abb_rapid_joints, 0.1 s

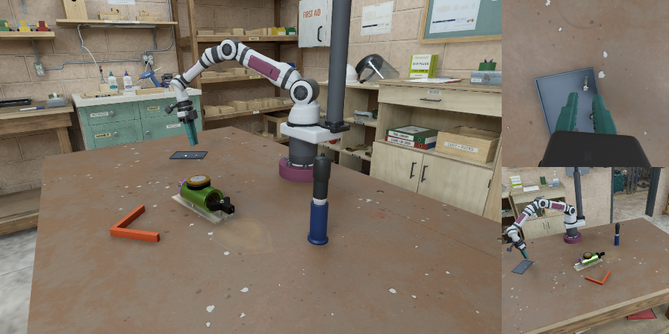R joints 59 57 64 -24 81 153, 245 -414 69, -10 13 -99, 81 59 -1, 17. Camera 679 774 408, -48 -80 -35, -85 52 -3
MoveAbsJ [58.8,56.9,64.4,-24.1,80.8,152.6], vmax, fine, tool0;
g_MoveTo 16.7;

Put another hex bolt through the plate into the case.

MoveAbsJ [58.9,58.2,64.7,-23.4,78.8,153.3], vmax, fine, tool0;
